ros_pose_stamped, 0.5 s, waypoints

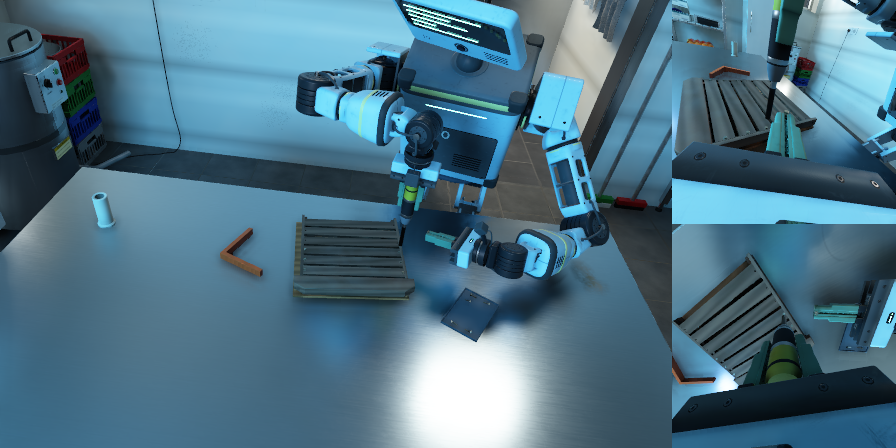R 465 -36 207, -1 0 -100, -4 100 0, 32. L 454 37 113, -19 -97 -15, -98 20 0, 2. Base. Camera 1493 109 937, -74 -24 -63, -36 93 7
right_pose: {position: {x: 0.4653, y: -0.0356, z: 0.2072}, orientation: {x: 0.020, y: -1.000, z: 0.001, w: 0.003}}
right_gripper: {position: 0.0322}
left_pose: {position: {x: 0.4538, y: 0.0375, z: 0.1131}, orientation: {x: 0.480, y: -0.587, z: 0.414, w: 0.504}}
left_gripper: {position: 0.0017}
base: {forward: 0.0000, left: 0.0000, turn_left: 0.000}

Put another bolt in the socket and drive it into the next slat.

right_pose: {position: {x: 0.4622, y: -0.0018, z: 0.2856}, orientation: {x: 0.004, y: -1.000, z: 0.000, w: 0.002}}
right_gripper: {position: 0.0146}
left_pose: {position: {x: 0.4533, y: 0.0376, z: 0.1134}, orientation: {x: 0.479, y: -0.587, z: 0.415, w: 0.504}}
left_gripper: {position: 0.0027}
base: {forward: 0.0001, left: -0.0002, turn_left: 0.000}
